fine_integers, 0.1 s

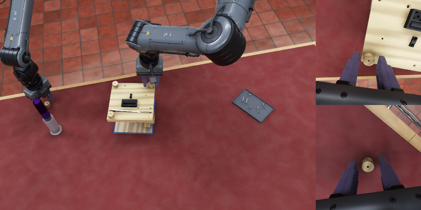R 481 -380 27, 0 0 -100, -100 9 0, 42. L 273 26 150, -1 -2 -100, 44 -90 1, 35. Base. Camera 874 406 1078, -47 -28 -84, -46 89 -4
48104,-37975,2743,21164,-23194,-20,4162,27270,2568,15016,30480,7049,-248,3467,0,0,0

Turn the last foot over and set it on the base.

48123,-37887,2278,21166,-23212,9,4162,28320,4275,17295,29603,8829,-465,3468,-1,6,0
